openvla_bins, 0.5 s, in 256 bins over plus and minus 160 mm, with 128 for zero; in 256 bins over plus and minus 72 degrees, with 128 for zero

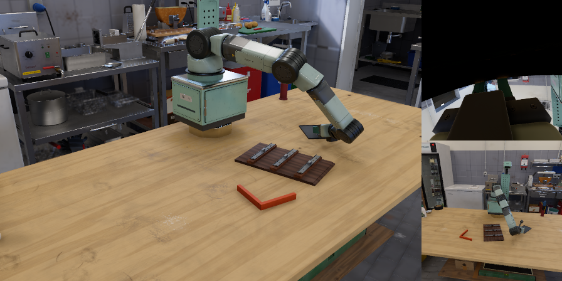R 456 -47 1661, -24 -5 97, -97 10 -23, 26. Camera 647, 0 -92 -40

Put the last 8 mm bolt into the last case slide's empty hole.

128 134 131 128 126 127 52
